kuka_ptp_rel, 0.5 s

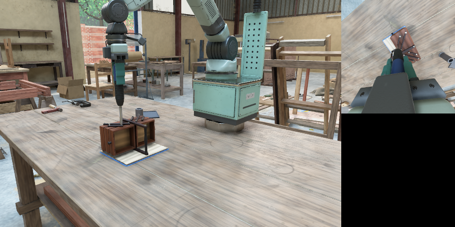R joints -5 39 -16 84 11 58 5, 547 -79 278, 0 1 -100, -32 -95 -1, 31. Camera 1030 668 389, -68 -69 -26, -71 70 -1

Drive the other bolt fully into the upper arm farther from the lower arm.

PTP_REL {A1 0.01, A2 0.10, A3 0.02, A4 0.05, A5 0.03, A6 -0.14, A7 -0.02}
GRIP(0.4)
